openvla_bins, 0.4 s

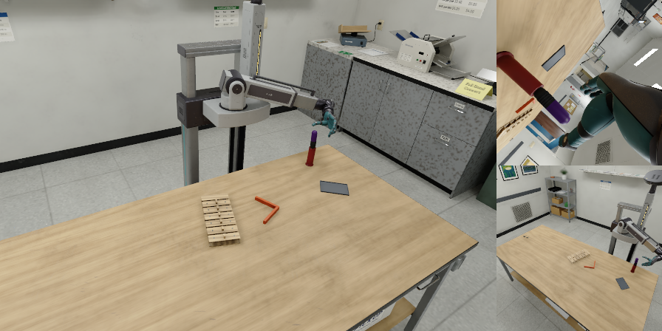R 415 -201 1900, -72 42 -55, 69 58 -45, 93, tips 15 -10 122, 21 103 119, 4 105 123, -12 105 119, -28 102 98. Base. Camera 1815, 6 -83 -55

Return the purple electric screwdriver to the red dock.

done
